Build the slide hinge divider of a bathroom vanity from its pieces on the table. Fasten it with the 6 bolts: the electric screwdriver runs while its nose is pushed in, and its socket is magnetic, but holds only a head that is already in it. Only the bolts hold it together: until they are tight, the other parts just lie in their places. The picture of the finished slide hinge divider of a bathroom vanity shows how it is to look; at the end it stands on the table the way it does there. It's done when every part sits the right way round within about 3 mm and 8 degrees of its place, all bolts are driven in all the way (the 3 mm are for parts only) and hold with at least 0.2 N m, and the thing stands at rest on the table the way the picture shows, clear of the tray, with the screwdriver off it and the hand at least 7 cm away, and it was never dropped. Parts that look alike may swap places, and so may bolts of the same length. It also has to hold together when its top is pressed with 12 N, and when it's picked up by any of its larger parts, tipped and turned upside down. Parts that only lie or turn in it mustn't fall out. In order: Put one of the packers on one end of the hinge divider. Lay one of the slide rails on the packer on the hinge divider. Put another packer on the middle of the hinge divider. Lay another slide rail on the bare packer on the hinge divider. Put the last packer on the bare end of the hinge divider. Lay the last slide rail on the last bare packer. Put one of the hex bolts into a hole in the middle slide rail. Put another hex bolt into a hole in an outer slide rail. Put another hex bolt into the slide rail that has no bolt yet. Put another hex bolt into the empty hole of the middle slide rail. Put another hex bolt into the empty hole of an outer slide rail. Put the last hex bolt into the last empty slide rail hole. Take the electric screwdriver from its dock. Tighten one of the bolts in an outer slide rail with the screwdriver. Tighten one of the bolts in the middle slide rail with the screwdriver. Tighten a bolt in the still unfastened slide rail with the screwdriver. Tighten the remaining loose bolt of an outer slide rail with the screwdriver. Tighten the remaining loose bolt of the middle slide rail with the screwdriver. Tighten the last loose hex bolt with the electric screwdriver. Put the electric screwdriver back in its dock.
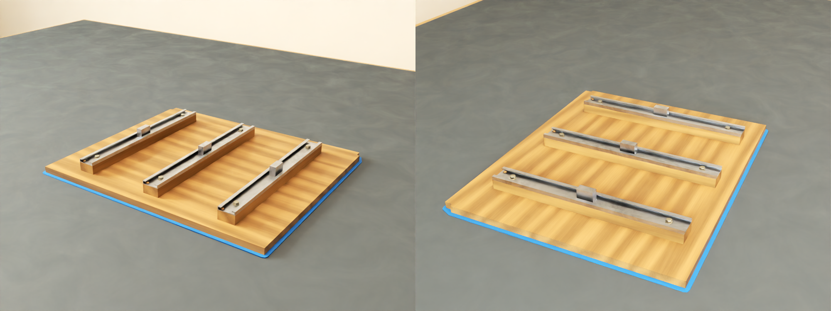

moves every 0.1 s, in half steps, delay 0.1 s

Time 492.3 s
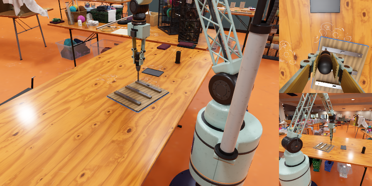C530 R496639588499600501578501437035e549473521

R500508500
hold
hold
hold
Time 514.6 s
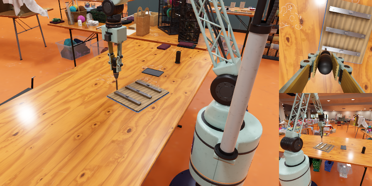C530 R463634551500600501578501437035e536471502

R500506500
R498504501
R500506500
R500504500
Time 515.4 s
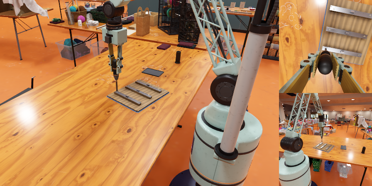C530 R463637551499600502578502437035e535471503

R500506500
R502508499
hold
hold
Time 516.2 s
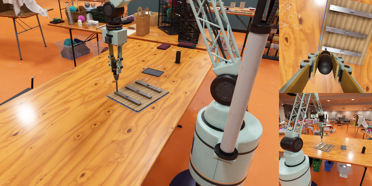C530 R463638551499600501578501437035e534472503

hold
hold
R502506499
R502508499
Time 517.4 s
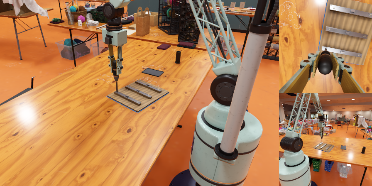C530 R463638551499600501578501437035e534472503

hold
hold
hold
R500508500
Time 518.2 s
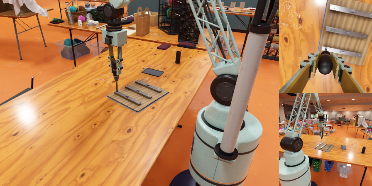C530 R463639551499600501578501437035e534472503

R502508501
hold
R502508499
hold
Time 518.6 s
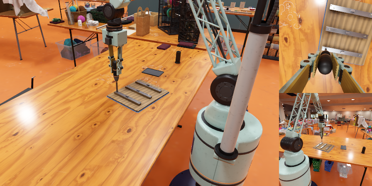C530 R463639551499600501578501438035e534472504

hold
R500508500
R500508500
hold
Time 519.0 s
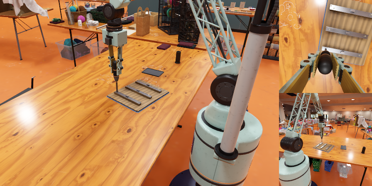C530 R463639551499600501578501437035e533472503

R502508499
hold
hold
hold
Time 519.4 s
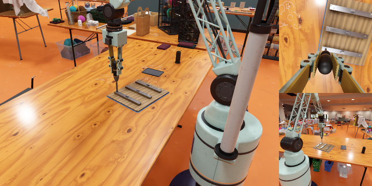C530 R463639551499600501578501437035e533472504

R501508502
hold
hold
R502508499
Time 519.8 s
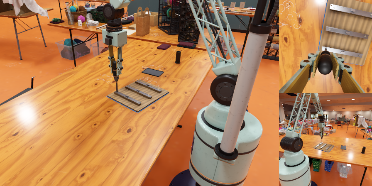C530 R463639551499600501578501437035e533473504

hold
hold
hold
R502508499
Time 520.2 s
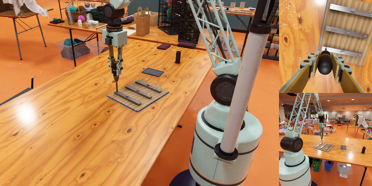C530 R463640551499600501578501437035e533472504

R502510499
hold
R502508501
hold
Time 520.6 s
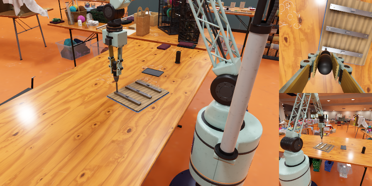C530 R463640551499600501578501437035e533472504

hold
hold
R502508499
hold
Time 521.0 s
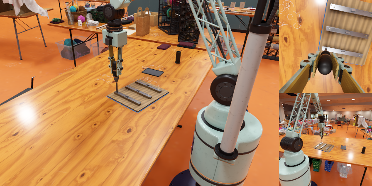C530 R463640551499600501578501437035e533473504

hold
R502508501
hold
hold
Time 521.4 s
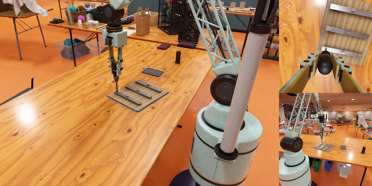C530 R463640551499600501579501438035e533473504

hold
hold
hold
hold
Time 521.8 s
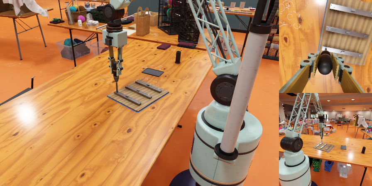C530 R463640551499600501578501438035e533473504

hold
hold
hold
hold
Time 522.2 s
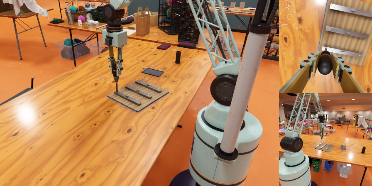C530 R463640551499600501578501437035e533473504

R502506499
R502502499
R502494499
R502484499
R504472499
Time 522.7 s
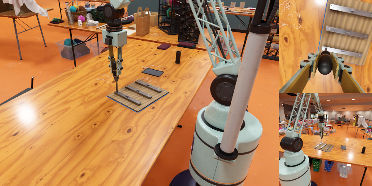C530 R463639551499600501578501437035e534472503

R507458496
R523466480
R545480461
R565492445
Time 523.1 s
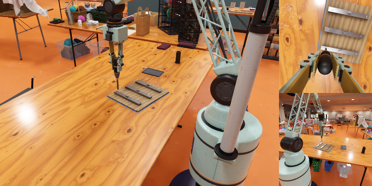C530 R467632548500600502578501437035e541468498

R574496435
R578496432
R575496431
R570496435
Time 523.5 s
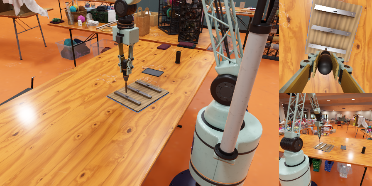C530 R481632536498600503578503438035e551462490

R562498441
R547500456
R530502474
R514504490
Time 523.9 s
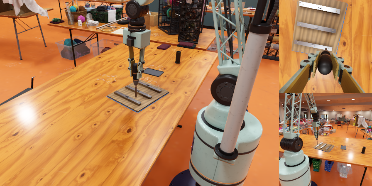C530 R494631523498600503578503438035e561458482

R503504497
hold
R496500501
hold
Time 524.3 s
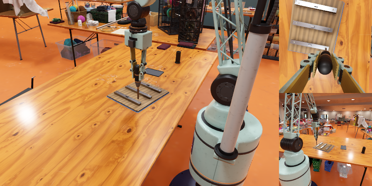C530 R496633522500600501578501437035e561458482

hold
hold
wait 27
R500500500
R502504499
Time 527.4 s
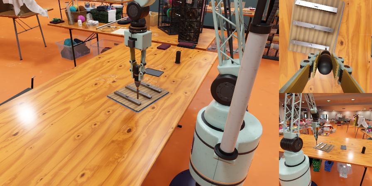C530 R496633522500600501578501437035e561458482

R502508499
R500508500
R500506500
R500504500
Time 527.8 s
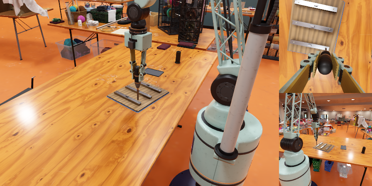C530 R496635522500600501578501437035e559459483

R500504500
R500504500
R500504500
R500504500
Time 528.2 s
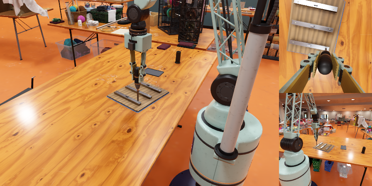C530 R496636522500600501578501437035e558459484

R500504500
R502504499
R500506500
hold
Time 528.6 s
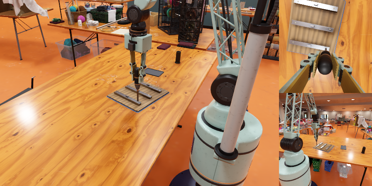C530 R496637522499600502578501437035e558459484

R500504500
R502506499
hold
hold
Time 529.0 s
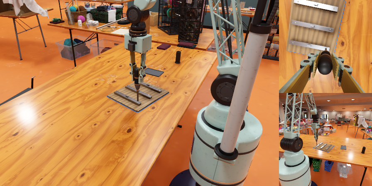C530 R496637522500600502578501437035e557459484

hold
R500506500
hold
hold
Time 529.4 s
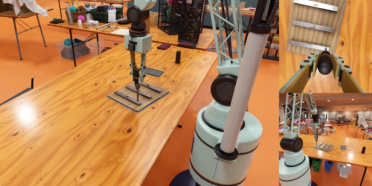C530 R496638522500600501578501437035e557460485

R501504498
R502506499
hold
hold
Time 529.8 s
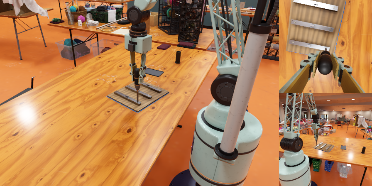C530 R496638522499600501578501437035e557460484

R500506500
hold
R502506499
R502506499
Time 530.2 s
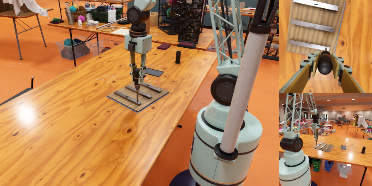C530 R496638522499600501578501437035e557460485

R502508499
hold
hold
hold
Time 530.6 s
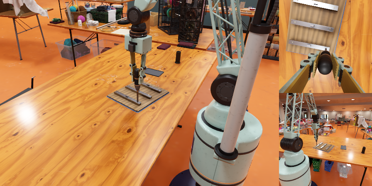C530 R496638522499600501578501437035e557460485

hold
hold
R502508499
hold
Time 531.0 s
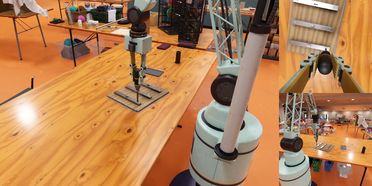C530 R496638522499600501578501437035e557460485

hold
hold
hold
R500508500
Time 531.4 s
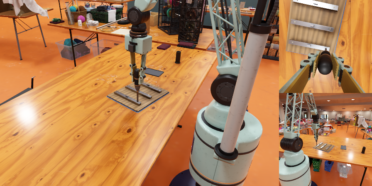C530 R496639522499600501578502437035e557460485

hold
hold
hold
hold
